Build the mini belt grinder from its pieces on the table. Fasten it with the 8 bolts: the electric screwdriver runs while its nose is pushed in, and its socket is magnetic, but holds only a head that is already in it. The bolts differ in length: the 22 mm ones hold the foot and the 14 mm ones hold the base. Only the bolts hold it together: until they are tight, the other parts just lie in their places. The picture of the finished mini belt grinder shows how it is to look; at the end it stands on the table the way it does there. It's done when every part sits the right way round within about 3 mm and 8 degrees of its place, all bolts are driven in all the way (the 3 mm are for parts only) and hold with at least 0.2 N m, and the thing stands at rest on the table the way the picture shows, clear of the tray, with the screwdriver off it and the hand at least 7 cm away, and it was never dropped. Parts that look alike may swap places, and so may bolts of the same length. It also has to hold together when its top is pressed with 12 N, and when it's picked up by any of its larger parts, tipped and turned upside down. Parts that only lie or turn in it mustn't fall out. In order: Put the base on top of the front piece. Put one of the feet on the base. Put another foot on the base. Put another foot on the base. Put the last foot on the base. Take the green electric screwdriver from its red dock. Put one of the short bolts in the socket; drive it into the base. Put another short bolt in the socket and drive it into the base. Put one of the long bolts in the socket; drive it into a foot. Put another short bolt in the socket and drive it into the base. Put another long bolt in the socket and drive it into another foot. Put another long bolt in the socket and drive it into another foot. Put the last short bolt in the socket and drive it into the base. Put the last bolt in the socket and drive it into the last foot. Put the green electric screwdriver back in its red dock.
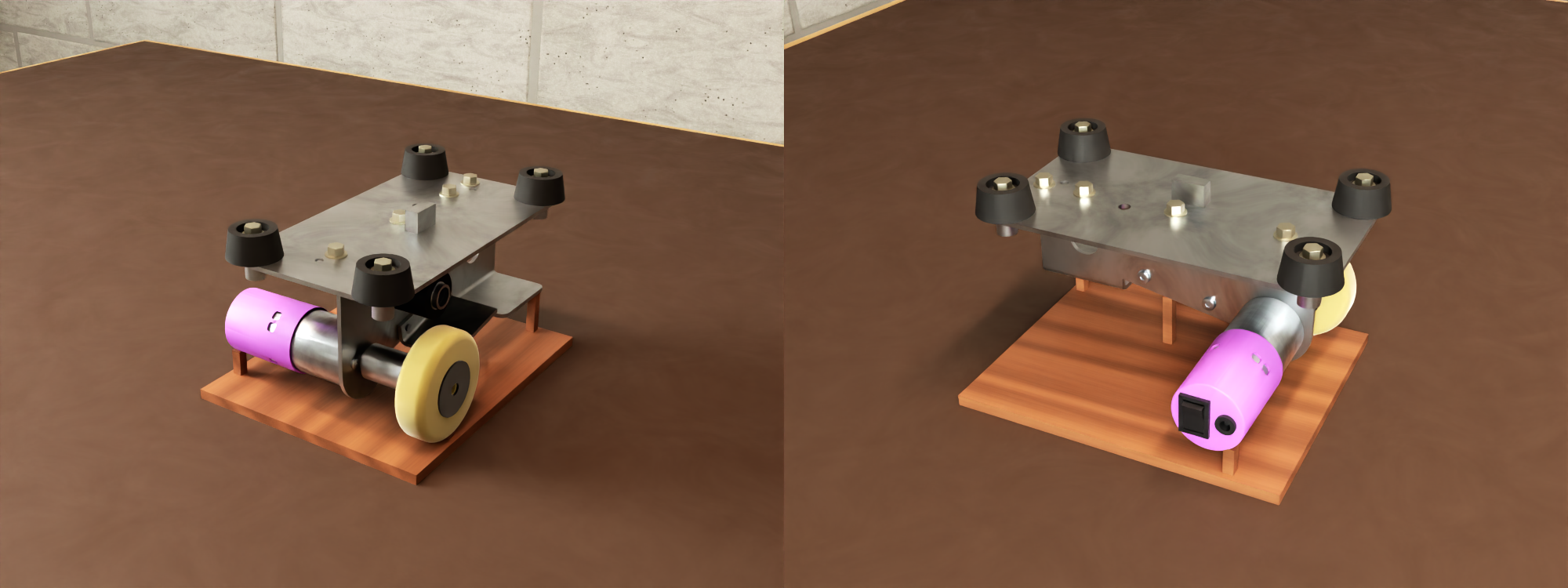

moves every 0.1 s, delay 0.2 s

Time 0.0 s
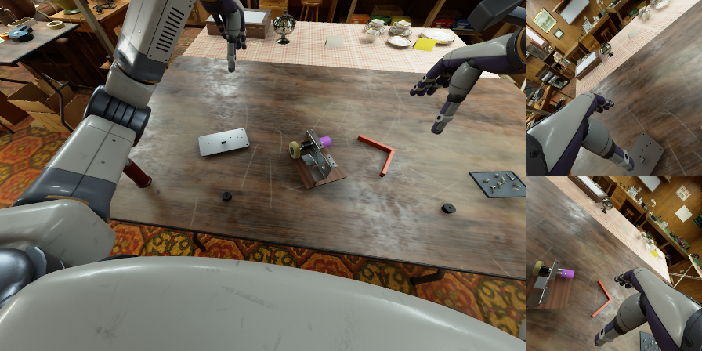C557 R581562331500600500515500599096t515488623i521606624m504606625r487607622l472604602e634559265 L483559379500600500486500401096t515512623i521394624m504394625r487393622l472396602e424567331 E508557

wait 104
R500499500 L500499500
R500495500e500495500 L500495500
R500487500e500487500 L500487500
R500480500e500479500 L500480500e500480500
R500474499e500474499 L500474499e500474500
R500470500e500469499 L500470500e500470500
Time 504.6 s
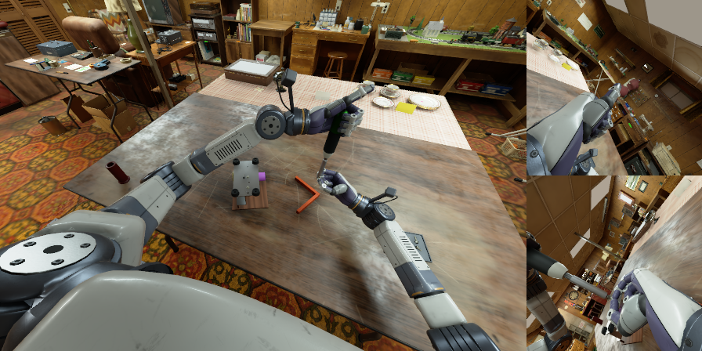C550 R543620350402480501501500600000t518541605i519554607m506545563r490543557l478542551e596624244 L558562339580504439439504421000t565405579i522465563m505468565r489469565l472458573e434601331 E522549

R499493501t503515491
R499493501
R499493501
R499493501
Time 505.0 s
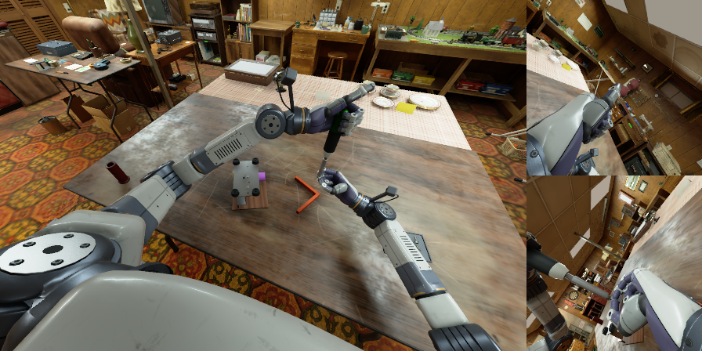C550 R543619350402480501501500600000t518541605i519554608m506545563r490543557l478542551e596624244 L558561339580504440439504421000t565405579i522465563m505468565r489469565l472458573e434601331 E522549

R499494501
R498496500
R499498500
R500498501
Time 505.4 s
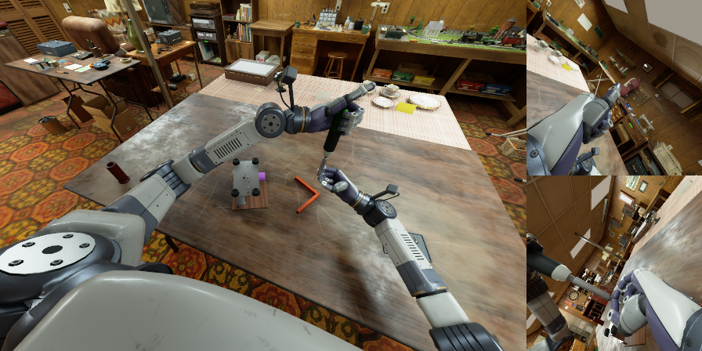C550 R543617350402480501501500600000t517541606i519555608m506545563r490543557l478542551e596624244 L558561339580505440439504421000t565405579i522465563m505468565r489469565l472458573e434600331 E522549

R501498501
R501498500
R501498498
R500498498
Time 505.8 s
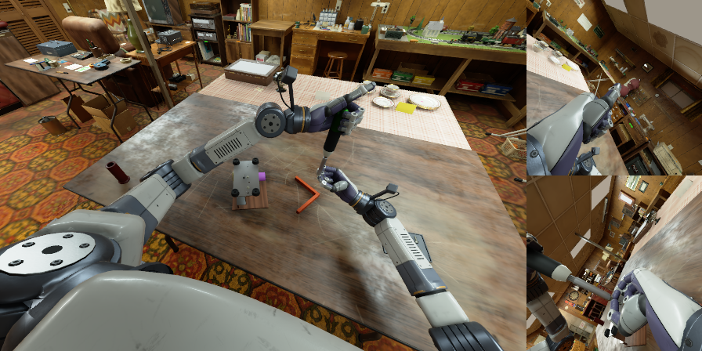C550 R543617351402480501501500600000t517541606i519554608m506545563r490543557l478542551e596624244 L558561339580505440439505421000t565405579i522465563m505468565r489469565l472458573e434600331 E522549

R499500498
R500502499
R500502499
hold
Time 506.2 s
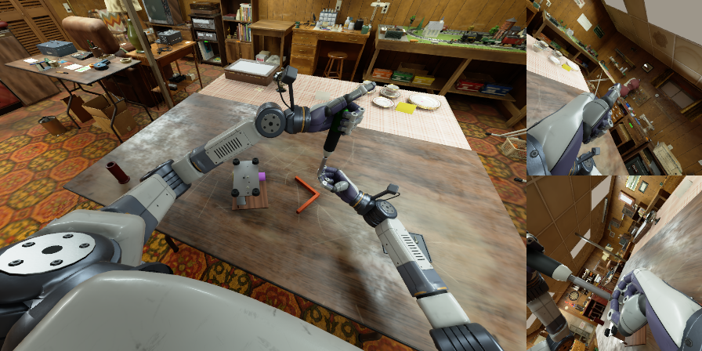C550 R543617350402480501501500600000t517541606i519554608m506545563r490543557l478542551e596624244 L558561339580505440439505421000t565405579i522465563m505468565r489469565l472458573e434600331 E522549

hold
Rt504516490
hold
hold
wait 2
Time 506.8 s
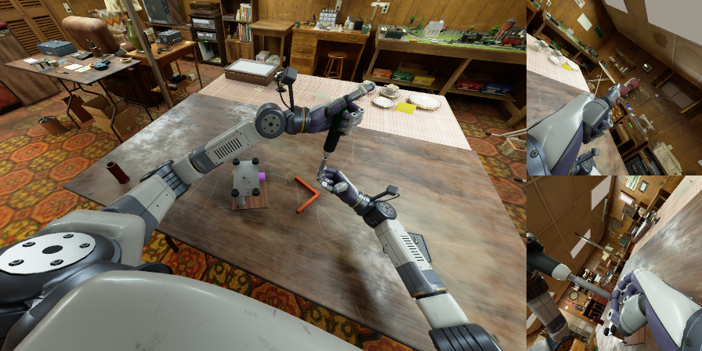C550 R543618350402480501501500600000t517541606i519554608m506545563r490543557l478542551e596624244 L558561339580505440439504421000t565405579i522465563m505468565r489469565l472458573e434601331 E522549

R500500500
R500502500
R500504500
R500506500
R500508500
R500507500
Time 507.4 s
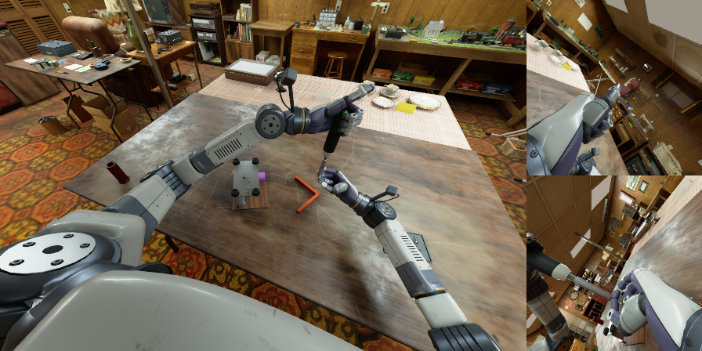C550 R543619350402479501501500600000t518541606i519554608m506545563r490543557l478542551e596624244 L558562339580504440439504421000t565405579i522465563m505468565r489469565l472458573e434601331 E522549

hold
hold
hold
hold
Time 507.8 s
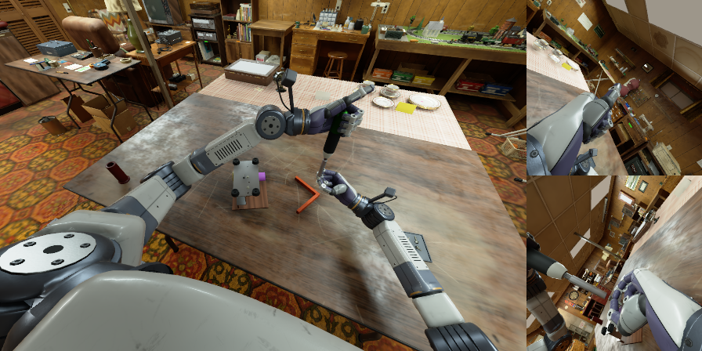C550 R543621350402480501501500600000t518541606i519554608m506545563r490543557l478542551e595625244 L558562339580504439439504421000t565405579i522465563m505468565r489469565l472458573e434601331 E522549

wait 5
R500499500
R500497499
R500496499
R500496499
R500496500
R499495501
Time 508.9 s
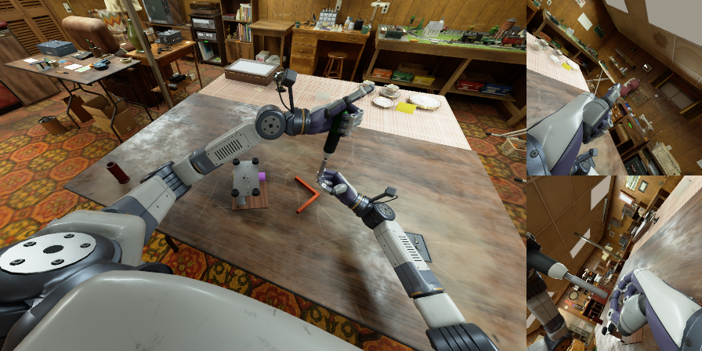C550 R543620350402480501501500600000t518541606i519554608m506545563r490543557l478542551e595625244 L558562339580504439439504421000t565405579i522465563m505468565r489469565l472458573e434601331 E522549

R499495501
R499495501
R499495500 Lr500497494
R499495500
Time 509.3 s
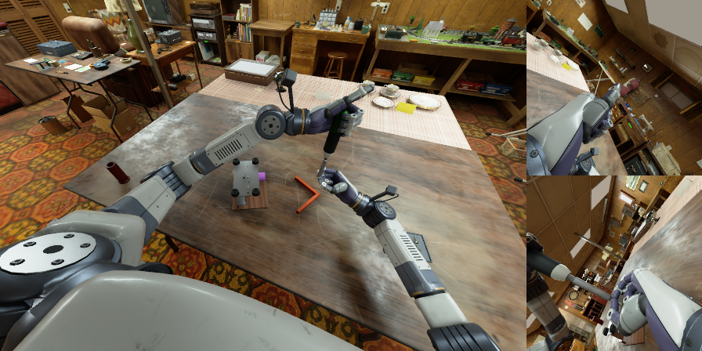C550 R543619350402480501501500600000t518541606i519554608m506545563r490543557l478542551e596624244 L558561339580504440439504421000t565405579i522465563m505468565r489469565l472458573e434601331 E522549

R499495501t504515491
R498496501
R498497501
R499498502
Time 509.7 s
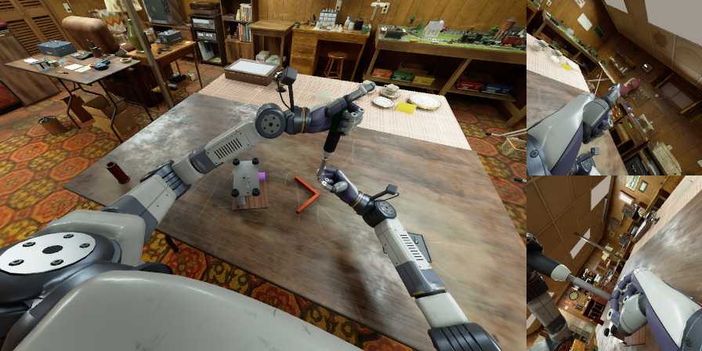C550 R542618350402480501501500600000t518541606i519554608m506545563r490543557l478542551e596624244 L558561339580504440439504421000t565405579i522465563m505468565r489469565l472458573e434601331 E522549

R501498502
R502498501
R503499499
R503499498
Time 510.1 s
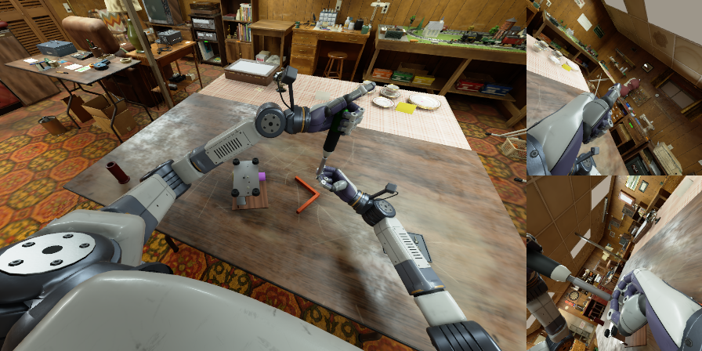C550 R542617351402479501501500600000t518541606i519554608m506545563r490543557l478542551e596624245 L558561339580505440439505421000t565405579i522465563m505468565r489469565l472458573e434600331 E522549

R501499497
R500498497i504484487
R498498498
R497498499
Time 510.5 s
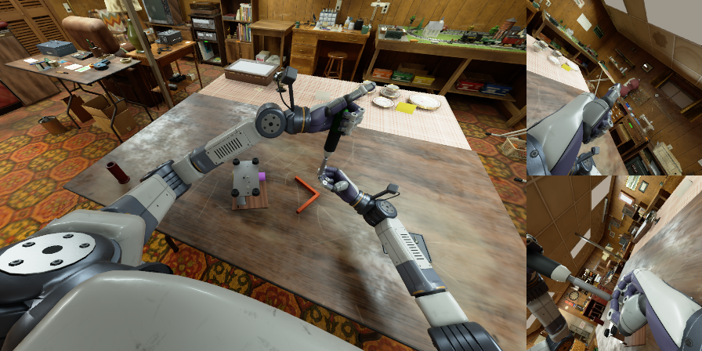C550 R543617350402480501501500600000t518541606i519554608m506545563r490543557l478542551e596624244 L558561339580505440439505421000t565405579i522465563m505468565r489469565l472458573e434601331 E522549

R498500499t505515491
R500502500
R501502500
R501501500
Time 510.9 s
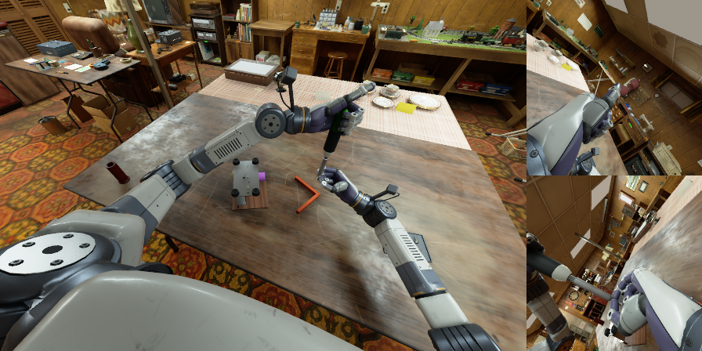C550 R542617350402479501501500600000t517541606i519554608m506545563r490543557l478542551e596624244 L558561339580504440439504421000t565405579i522465563m505468565r489469565l472458573e434601331 E522549

hold
hold
hold
hold
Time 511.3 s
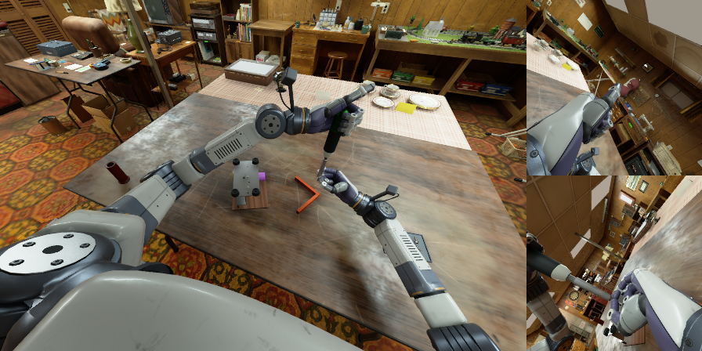C550 R543618350402479501501500600000t518541606i519554608m506545563r490543557l478542551e596624244 L558561339580504440439504421000t565405579i522465563m505468565r489469565l472458573e434601331 E522549

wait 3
R499501499
R499503499
R500506500
R500508500
R500507500
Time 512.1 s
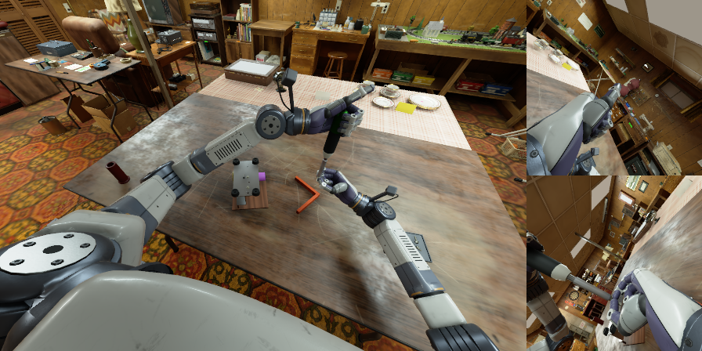C550 R543619350402479501501500600000t518541606i519554608m506545563r490543557l478542551e595625244 L558562339580504440439504421000t565405579i522465563m505468565r489469565l472458573e434601331 E522549

hold
Rt503515491
hold
hold
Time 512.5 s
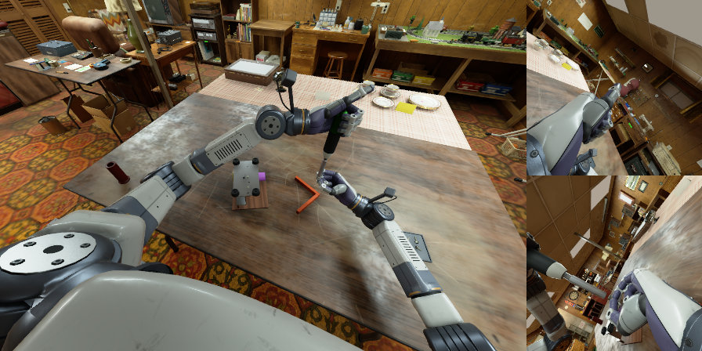C550 R543621350402480501501500600000t520541606i519554607m506545563r490543557l478542551e594625244 L558562339580504440439504421000t565405579i522465563m505468565r489469565l472458573e434601331 E522549

hold
hold
Rt502515491
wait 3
R501499499
R502497499
R502496500
R501496500
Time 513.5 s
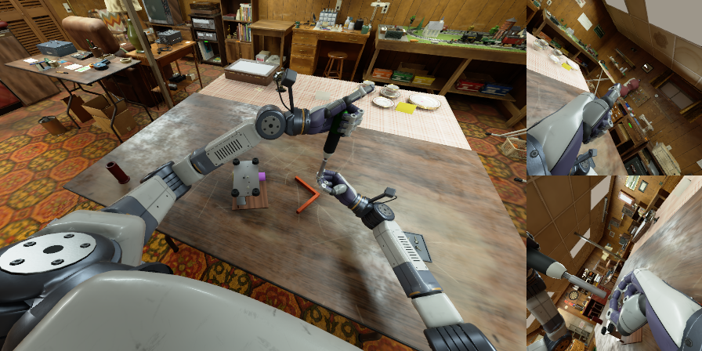C550 R543621350402480501501500600000t519541606i519554607m506545563r490543557l478542551e594625244 L558562339580504439439504421000t565405579i522465563m505468565r489469565l472458573e434601331 E522549

R500496500
R500495500i504484487
R499495500
R499495500
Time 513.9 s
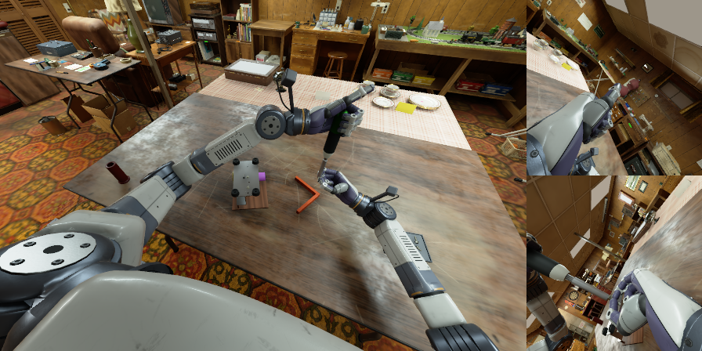C550 R543619350402480501501500600000t519541606i519554607m506545563r490543557l478542551e595625244 L558562339580504440439504421000t565405579i522465563m505468565r489469565l472458573e434601331 E522549

R499494501
R499494501
R499495501
R498496500e503497501
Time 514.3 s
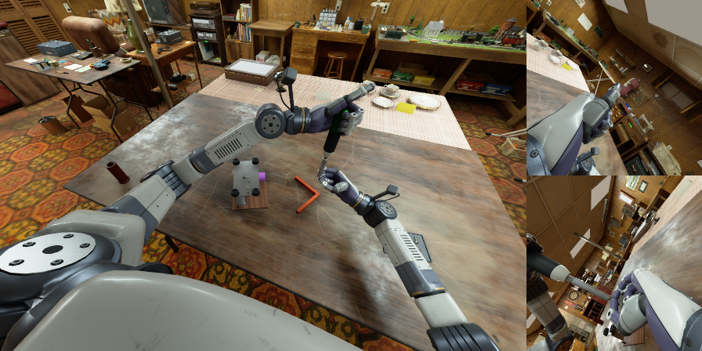C550 R543618350402480501501500600000t519541606i519554608m506545563r490543557l478542551e596624244 L558561339580504440439504421000t565405579i522465563m505468565r489469565l472458573e434601331 E522549

R498497501
R500498502
hold
R502498501
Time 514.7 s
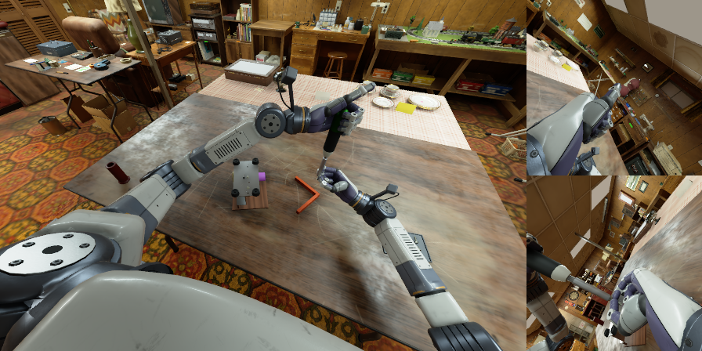C550 R543618351402480501501500600000t518541606i519554608m506545563r490543557l478542551e596624244 L558561339580505440439504421000t565405579i522465563m505468565r489469565l472458573e434600331 E522549

hold
R502498499
R501498498
R500498497
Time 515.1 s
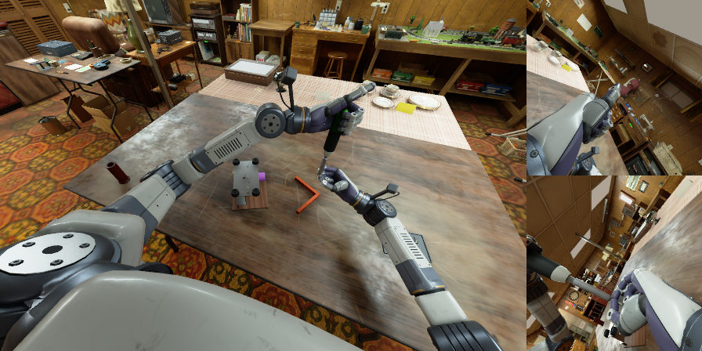C550 R543618351402479501501500600000t518541606i519554608m506545563r490543557l478542551e596624245 L558561339580505440439505421000t565405579i522465563m505468565r489469565l472458573e434600331 E522549

R499498498
R498498499
R498500500
R500503499
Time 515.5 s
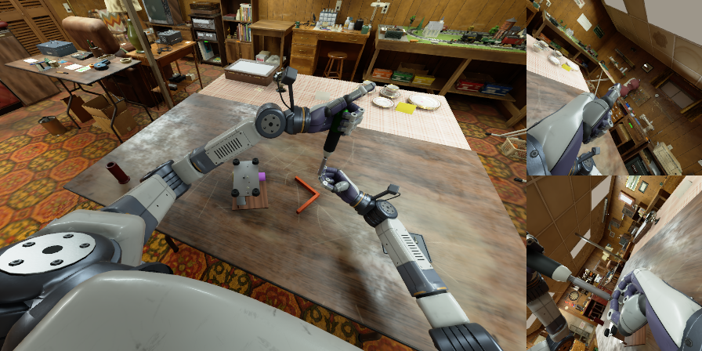C550 R543618350402479501501500600000t518541606i519554608m506545563r490543557l478542551e596624244 L558561339580505440439505421000t565405579i522465563m505468565r489469565l472458573e434601331 E522549

R502503499
hold
hold
hold
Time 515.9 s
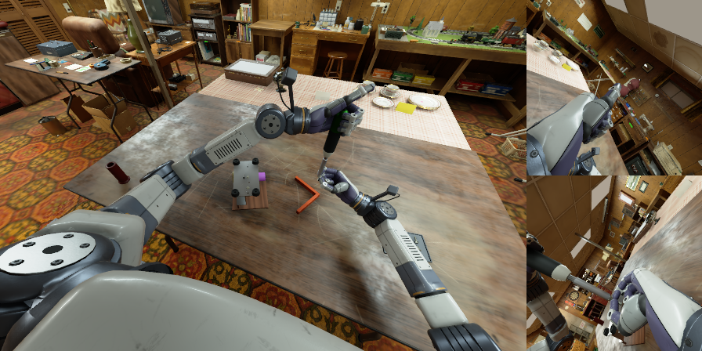C550 R543619350402479501501500600000t518541606i519554608m506545563r490543557l478542551e596624244 L558561339580505440439504421000t565405579i522465563m505468565r489469565l472458573e434601331 E522549

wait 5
R500501500
R500503500
R500506499
R499508499
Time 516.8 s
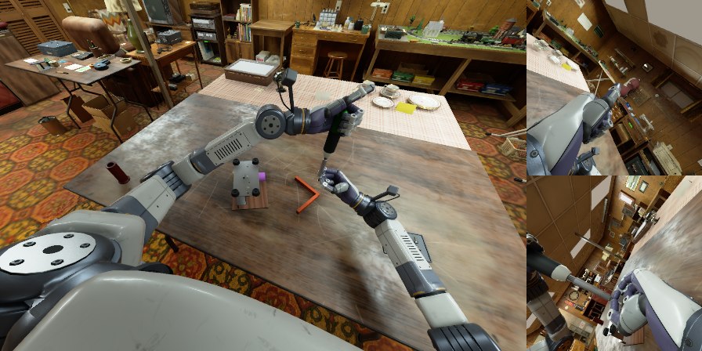C550 R544619350402480501501500600000t518541606i519554608m506545563r490543557l478542551e596624244 L558562339579504439439504421000t565405579i522465563m505468565r489469565l472458573e434601331 E522549

R499507499
hold
hold
hold
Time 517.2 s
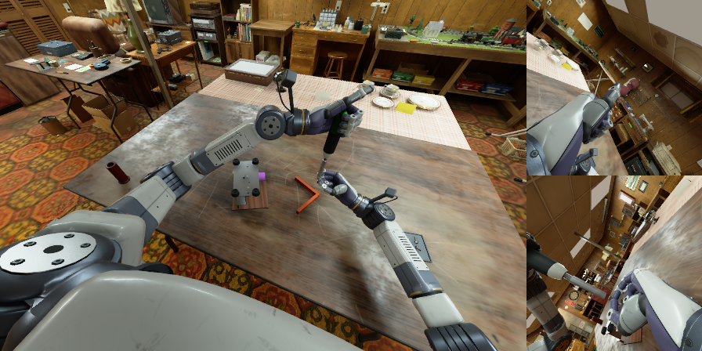C550 R543621350402480501501500600000t518541606i519554608m506545563r490543557l478542551e595625244 L558562339580504439439504421000t565405579i522465563m505468565r489469564l472458573e434601331 E522549

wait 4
R500500500
hold
hold
R499499500
R497497501
R497496501
R498496500
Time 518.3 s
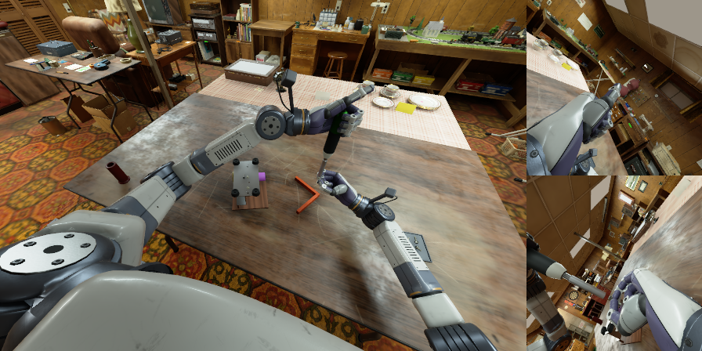C550 R543621350402480501501500600000t518541606i519554608m506545563r490543557l478542551e595625244 L558562339580504439439504421000t565405579i522465563m505468565r489469564l472458573e434601331 E522549

R499496500
R499495501
R499495501
R499495501
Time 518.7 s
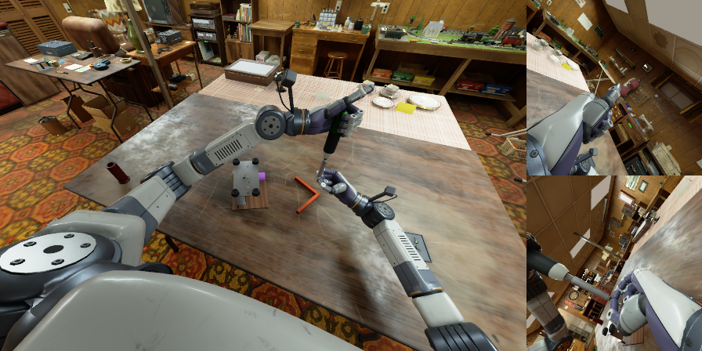C550 R542620350402480501501500600000t518541606i519554608m506545563r490543557l478542551e595625244 L558562339580504439439504421000t565405579i522465563m505468565r489469564l472458573e434601331 E522549

R499495501
R499494501
R498495500
R498496500
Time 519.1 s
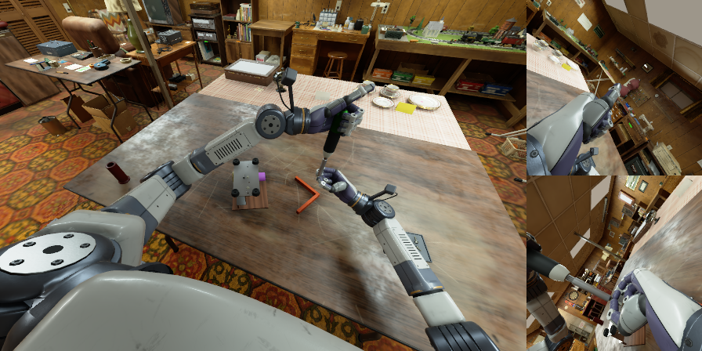C550 R542618351402480501501500600000t518541606i519554608m506545563r490543557l478542551e595624244 L558561339580504440439504421000t565405579i522465563m505468565r489469564l472458573e434601331 E522549

hold
R500498501
R501498501
R502498501
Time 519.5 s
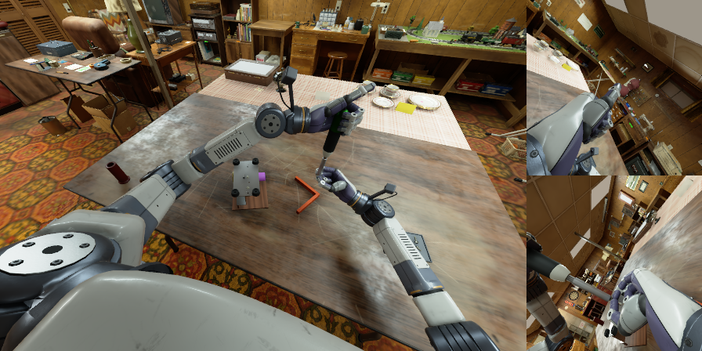C550 R542618351402480501501500600000t518541606i519554608m506545563r490543557l478542551e595624245 L558561339580505440439504421000t565405579i522465563m505468565r489469564l472458573e434600331 E522549

R502498500
R502498499
R501498498
R500498497
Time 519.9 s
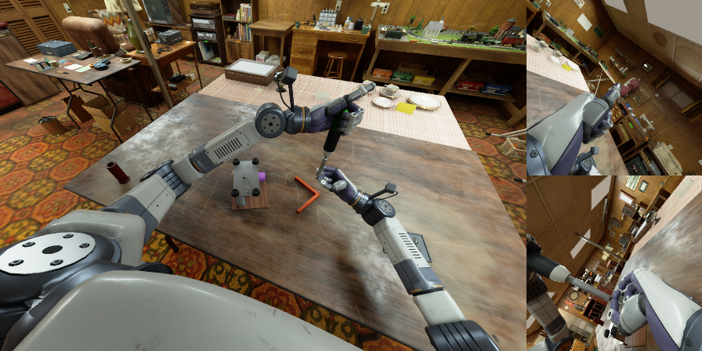C550 R542618351402480501501500600000t518541606i519554608m506545563r490543557l478542551e595624245 L558561339580505440439505421000t565405579i522465563m505468565r489469564l472458573e434600331 E522549

R499498498
R498499499
R498500499
R500502499
